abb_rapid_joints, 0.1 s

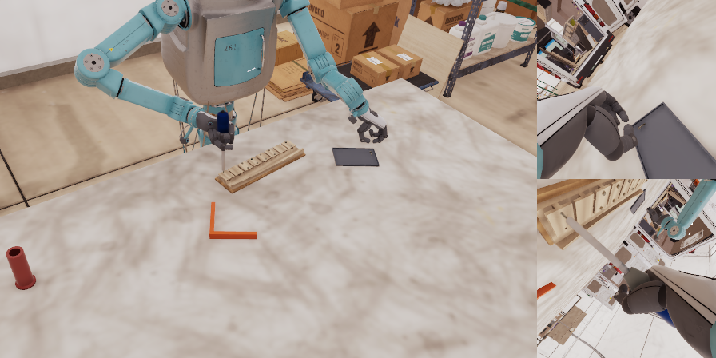R joints 54 74 -87 127 -61 -49 35, 517 -282 173, 94 -33 -1, 33 94 3, 0, tips 36 63 103, 19 35 71, 5 34 71. L joints 49 7 -27 75 -15 -103 77, 605 242 43, 0 0 -100, -47 -88 0, 0, tips 18 -36 106, 18 -59 108, 6 -43 74. Torso joints 257. Base. Camera 1548 -922 1060, -61 47 -64, 57 82 6
T_ROB_R: MoveAbsJ [53.7,73.7,-87.3,127.2,-60.9,-48.9,34.6], vmax, fine, tool0;
T_ROB_R: g_MoveTo 0.0;
T_ROB_R: Set_thumb [35.8,62.7,103.1];
T_ROB_R: Set_index [19.3,35.1,71.3];
T_ROB_R: Set_middle [5.5,33.9,70.7];
T_ROB_L: MoveAbsJ [49.1,7.1,-27.3,75.2,-14.8,-102.6,76.9], vmax, fine, tool0;
T_ROB_L: g_MoveTo 0.4;
T_ROB_L: Set_thumb [17.5,-35.5,106.2];
T_ROB_L: Set_index [18.5,-58.6,107.8];
T_ROB_L: Set_middle [6.4,-43.2,74.1];
Set_torso [256.9];
Set_base [0.0,0.0,0.0];

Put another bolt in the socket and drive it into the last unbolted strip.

T_ROB_R: MoveAbsJ [53.7,73.8,-87.3,127.1,-60.7,-48.7,34.7], vmax, fine, tool0;
T_ROB_R: Set_thumb [34.5,65.6,102.0];
T_ROB_R: Set_index [20.9,46.1,55.3];
T_ROB_R: Set_middle [5.9,43.9,57.6];
T_ROB_L: MoveAbsJ [49.0,7.1,-27.3,75.3,-14.8,-102.6,77.0], vmax, fine, tool0;
T_ROB_L: g_MoveTo 0.3;
T_ROB_L: Set_thumb [18.0,-35.8,106.2];
T_ROB_L: Set_index [18.4,-58.5,107.8];
T_ROB_L: Set_middle [6.4,-43.3,73.9];
